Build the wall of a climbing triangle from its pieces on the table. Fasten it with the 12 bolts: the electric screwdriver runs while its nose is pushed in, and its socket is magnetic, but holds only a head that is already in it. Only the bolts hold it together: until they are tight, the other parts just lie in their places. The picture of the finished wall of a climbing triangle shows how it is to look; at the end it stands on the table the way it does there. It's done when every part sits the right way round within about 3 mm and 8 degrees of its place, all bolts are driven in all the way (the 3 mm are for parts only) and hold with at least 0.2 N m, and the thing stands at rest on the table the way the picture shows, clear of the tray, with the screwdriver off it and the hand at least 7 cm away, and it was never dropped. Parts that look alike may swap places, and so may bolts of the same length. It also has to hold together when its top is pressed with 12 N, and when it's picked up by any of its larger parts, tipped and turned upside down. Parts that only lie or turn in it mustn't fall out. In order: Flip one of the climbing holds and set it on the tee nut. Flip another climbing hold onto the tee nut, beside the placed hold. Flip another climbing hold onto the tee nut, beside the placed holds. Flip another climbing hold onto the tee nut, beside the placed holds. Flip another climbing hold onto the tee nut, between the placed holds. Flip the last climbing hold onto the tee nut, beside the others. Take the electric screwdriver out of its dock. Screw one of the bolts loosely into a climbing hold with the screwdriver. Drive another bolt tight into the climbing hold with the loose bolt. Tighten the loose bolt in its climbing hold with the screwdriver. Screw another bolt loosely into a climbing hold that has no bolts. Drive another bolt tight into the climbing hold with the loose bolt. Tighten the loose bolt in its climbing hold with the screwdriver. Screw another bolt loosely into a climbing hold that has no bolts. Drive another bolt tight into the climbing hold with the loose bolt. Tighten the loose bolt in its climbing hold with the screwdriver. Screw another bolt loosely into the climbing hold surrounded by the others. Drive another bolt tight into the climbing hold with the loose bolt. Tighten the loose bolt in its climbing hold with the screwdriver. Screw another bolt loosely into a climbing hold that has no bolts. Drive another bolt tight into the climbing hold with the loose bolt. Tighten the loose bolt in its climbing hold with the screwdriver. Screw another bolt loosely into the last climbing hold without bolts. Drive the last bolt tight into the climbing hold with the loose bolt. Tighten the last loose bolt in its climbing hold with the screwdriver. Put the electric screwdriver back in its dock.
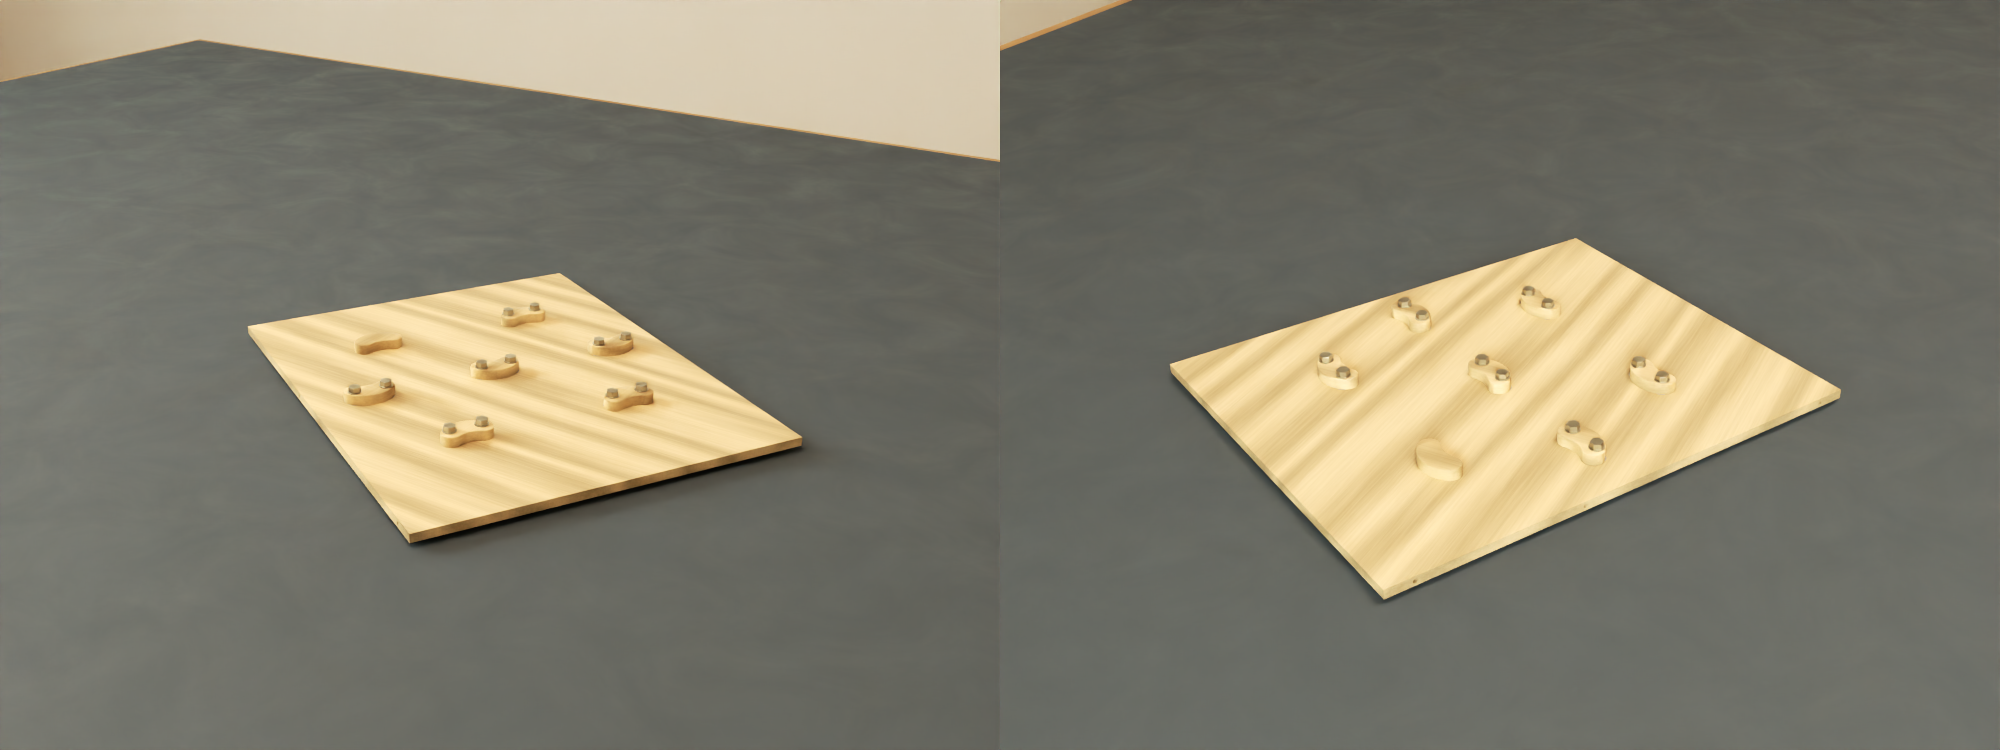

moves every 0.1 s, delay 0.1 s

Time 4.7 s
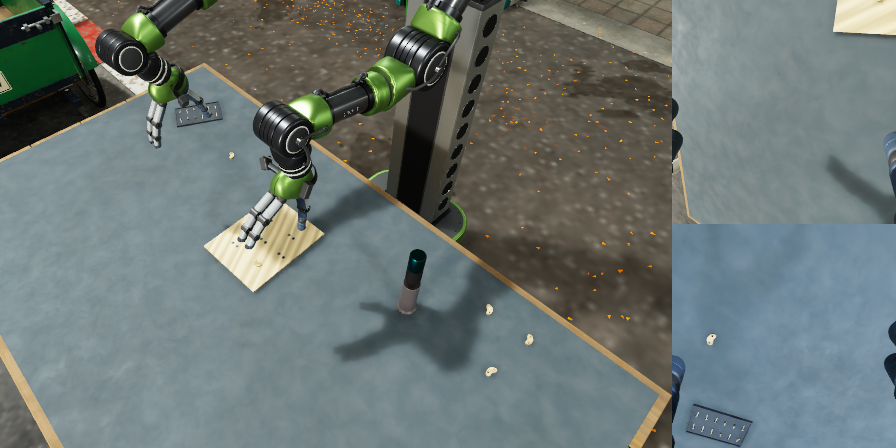C551 R406681472500600499428499431126t500425646i512574647m488574647e449593520 L468681391466588467564548561126t500575645i512426647m488426647e539628460

R503498504 L501499501
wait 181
R501499505499502500500t500502500i500499500m500499500 L504499501499499502500t500498501i500502501m500502501
R495503509498505501500t500505502i500496501m500496501e497510508 L511499502498495505500t500494502i500505502m500505502
R489507513497509502500t500511504i500492503m500492503e492504510 L518500502498491508500t500489504i500509503m500509503
R487508517497511502500t500519505i500485504m500485504e484481505 L522500503498489509500t500481505i500515504m500515504
R487508518496512502500t500524504i500482504m500482504 L523500502498489510500t500475505i500519504m500519504
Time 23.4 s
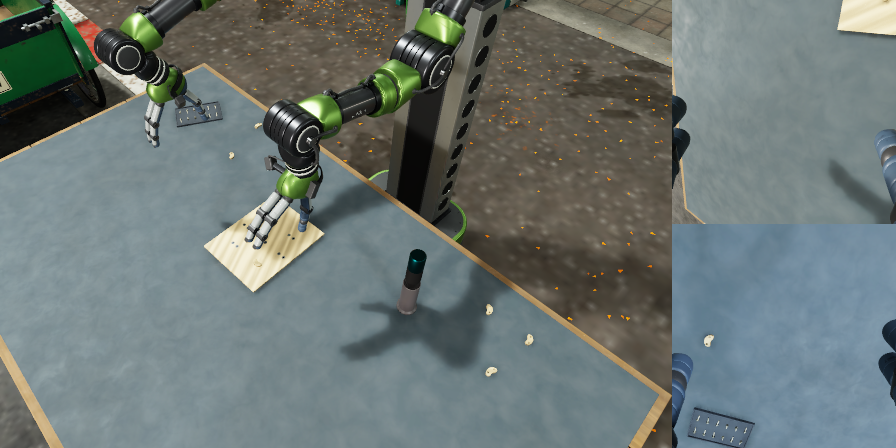C551 R403683474498600497424497435119t500432648i512569648m488569648e448595521 L471681391463586463558552563119t500568648i512432649m488432649e542631462

R490506515497510502500i500485503m500485503 L522500502499489510500t500479503i500516503m500516503
R494503511i500491501m500491501 L522500502499489509500t500486500i500511501m500511501
Rt500479494i500514495m500514495 L521500502499489509500t500494499
L518500502499491507500t500500498i500501499m500501499
Lt500526494i500481495m500481495
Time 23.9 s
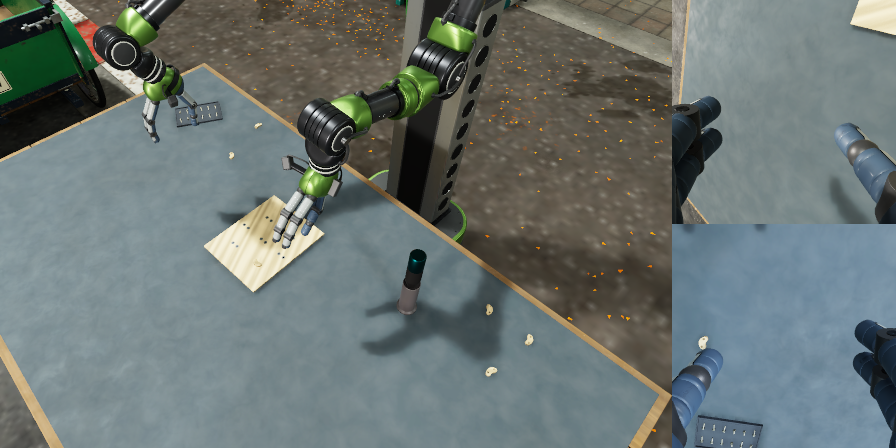C551 R399685478496600494418494443099t500443649i512559650m488559650e442586522 L479681392459580456541559570075t500543651i512451652m488451652e552639467

Ri500507498m500507498 Li500481495m500481495
L502499501500499501500
hold
hold
hold
hold
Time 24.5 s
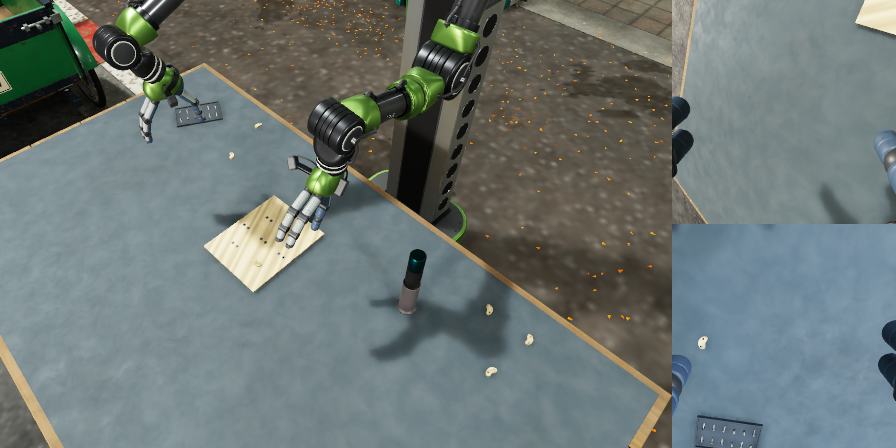C551 R399685478496600494418494443123t500430645i512570647m488570647e442586522 L481681392458579455537560571119t500569645i512432647m488432647e555641469

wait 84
R501499502
R499502502498501501500
R496505501497502502500
R494508501496504503500
R491511500495505504500e505530511
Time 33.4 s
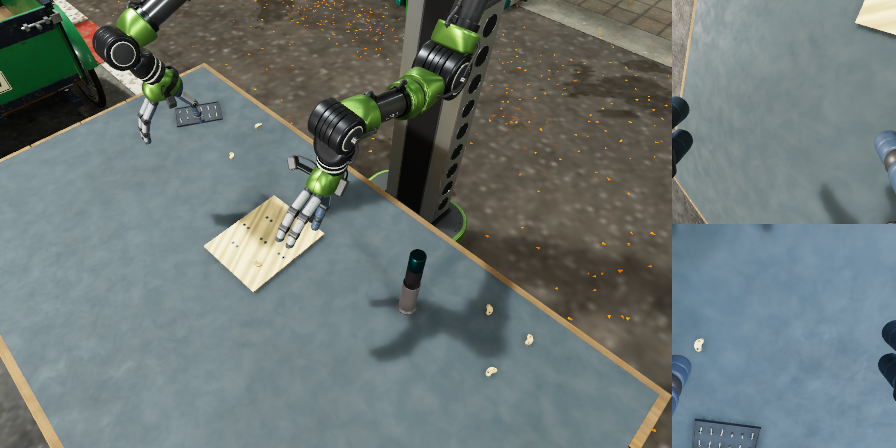C551 R398686478495600493417492444123t500430645i512570647m488570647e443588523 L481681392458579455537560571119t500569645i512432647m488432647e555641469

R489513500494506506500e507536514
R487515501493507507500e509541517
R487516502491508508500
R486516504490509508500
R487515506489510509500
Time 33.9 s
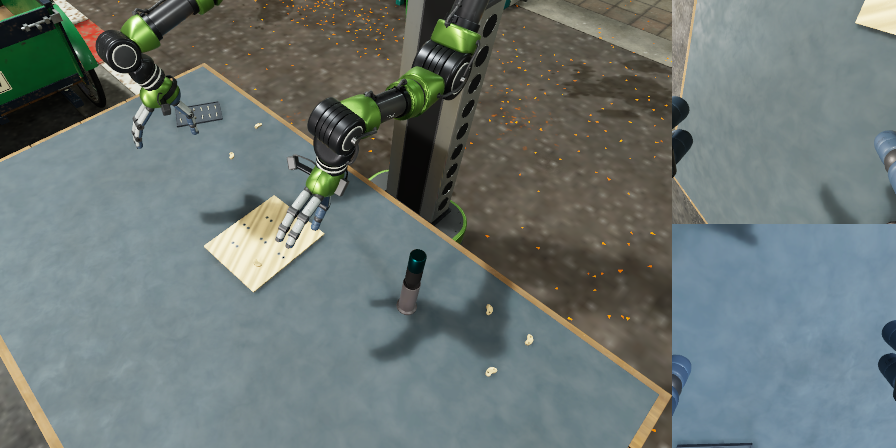C551 R392692477486598485414481453123t500430645i512570647m488570647e445602529 L481681392458579455537560571119t500569645i512432647m488432647e555641469

R487513508488510509500
R490511511488510510500
R492507514487511510500
R496504517487511510500
R499500519487511510500
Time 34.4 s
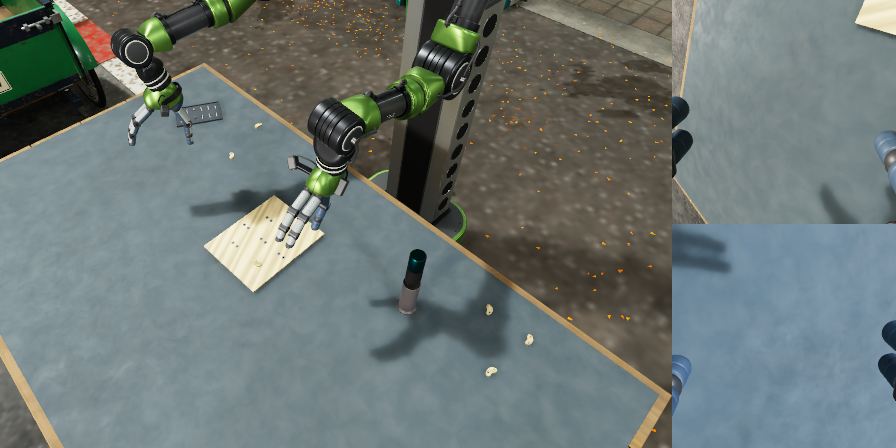C551 R387697480472592474412464469123t500429645i512570647m488570647e453621540 L481681392458579455537560571119t500569645i512432647m488432647e555641469

R503496523488511509500
R506492526488511509500
R510489528488511508500
R513486530489511507500
R516484531490511506500
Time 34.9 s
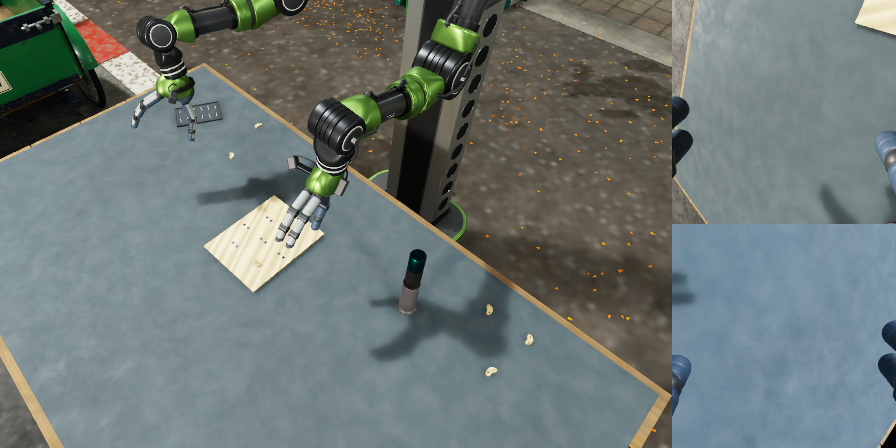C551 R388695489457583465414450489123t500429645i512570647m488570647e466637554 L481681392458579455537560571119t500569645i512432647m488432647e555641469

R517483531491510506500
R518482529492509505500
R518483526493507505500
R517483523493506504500
R515485520494505503500
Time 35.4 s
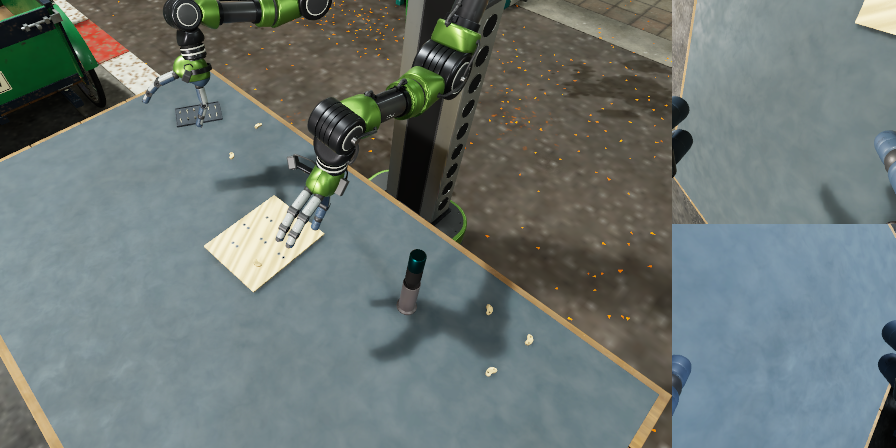C551 R394688499446575462417444505123t500429645i512570647m488570647e481647566 L481681392458579455537560571119t500569645i512432647m488432647e555641469

R512487516496504503500
R509491511497503502500
R506494507
hold
hold
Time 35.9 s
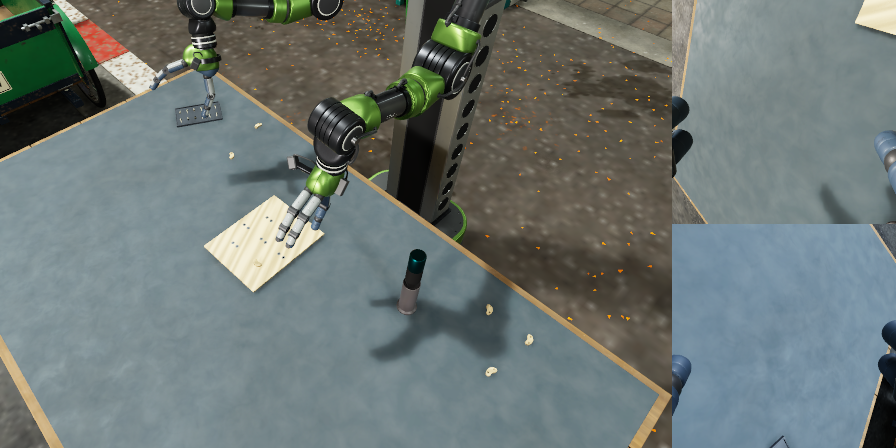C551 R398684504442572461419442512123t500429645i512570647m488570647e488650572 L481681392458579455537560571119t500569645i512432647m488432647e555641469

hold
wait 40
R501499502t500504500i500497500m500497500 L502499500t500497500i500503500m500503500
R500499508497504498500t500512500i500488500m500488500 L508500500502496502500t500488500i500511500m500511500
R500499516494508496500t500512500 L516500500504492505500t500488500i500511500m500511500
R499498528489516492500t500512500i500489500m500489500 L528499500508484510500t500489500i500511500m500511500
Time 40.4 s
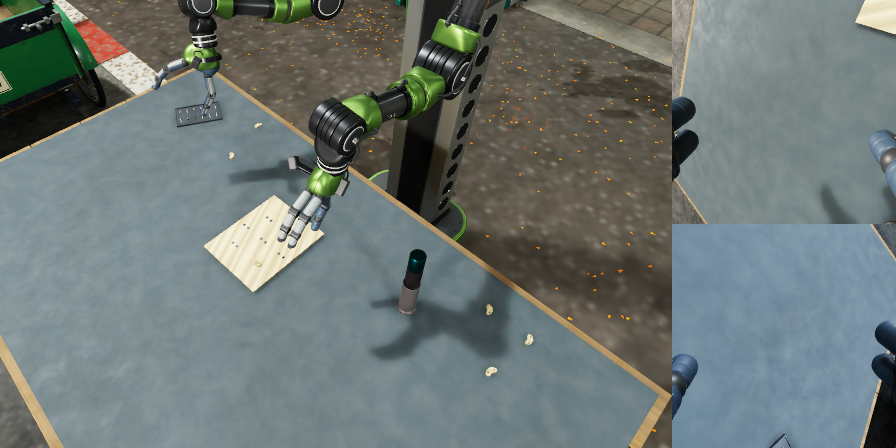C551 R398684506442572461419443514108t500437646i512562647m488562647e489650572 L482681392459579455535560572106t500562646i512439647m488439647e555641469

R500498539484522488500t500512500i500489500m500489500 L540498500511477514500t500489500i500511500m500511500
R500498550480528485500t500512500i500489500m500489500 L550498500514471518500t500488500i500511500m500511500
R499497556478532483500t500512500i500489500m500489500 L557499501516467520500t500489500i500511500m500511500
R498497559477534482500t500512500i500489500m500489500 L560499501517465521500t500489500i500511500m500511500
R497496560476535482500t500512500i500488500m500488500 L561500501518465522500t500488500i500512500m500512500
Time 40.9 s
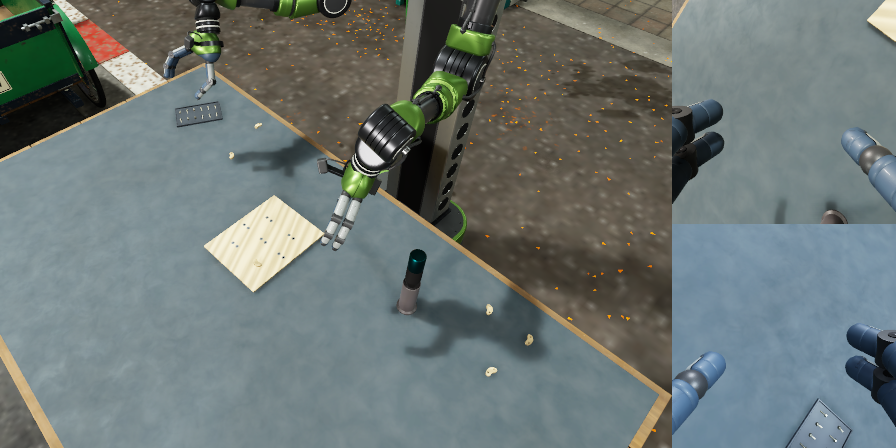C551 R397683522442573463422464551075t500454646i512546647m488546647e495652578 L498681391458578453497550587073t500545646i512455647m488455647e566646473

R497496561476535482500t500512500i500488500m500488500 L562500501518464522500t500488500i500512500m500512500
R497496561476535482500t500512500i500488500m500488500 L563500501518464522500t500488500i500512500m500512500
R498496561475535482500t500512500i500488500m500488500 L563499501517464522500t500488500i500512500m500512500
R498496561475536482500t500511500i500488500m500488500 L563499500517464522500t500489500i500512500m500512500
R498497561475536482500t500505500i500494500m500494500 L562499500517464522500t500494499i500505499m500505499
